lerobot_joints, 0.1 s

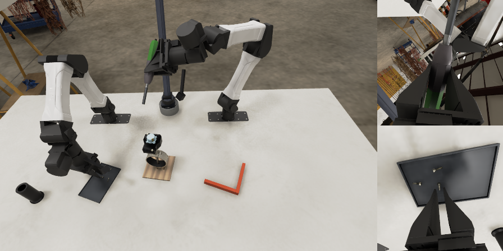R joints 2 13 113 54 90 108, 387 -250 23, 0 0 -100, 96 -29 0, 13. L joints 54 -28 109 32 40 -67, 163 -21 337, -27 -93 -25, 58 -37 73, 30. Camera 752 130 717, -66 -3 -75, 0 100 -3
{"right_j1.pos": 1.5, "right_j2.pos": 13.3, "right_j3.pos": 112.5, "right_j4.pos": 54.1, "right_j5.pos": 90.2, "right_j6.pos": 108.3, "right_grip.pos": 17, "left_j1.pos": 54.1, "left_j2.pos": -27.7, "left_j3.pos": 108.7, "left_j4.pos": 31.8, "left_j5.pos": 39.9, "left_j6.pos": -66.6, "left_grip.pos": 40}

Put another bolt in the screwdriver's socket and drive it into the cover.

{"right_j1.pos": 1.5, "right_j2.pos": 14.0, "right_j3.pos": 112.7, "right_j4.pos": 53.3, "right_j5.pos": 90.3, "right_j6.pos": 108.3, "right_grip.pos": 17, "left_j1.pos": 54.1, "left_j2.pos": -27.7, "left_j3.pos": 108.7, "left_j4.pos": 31.8, "left_j5.pos": 39.9, "left_j6.pos": -66.6, "left_grip.pos": 27}
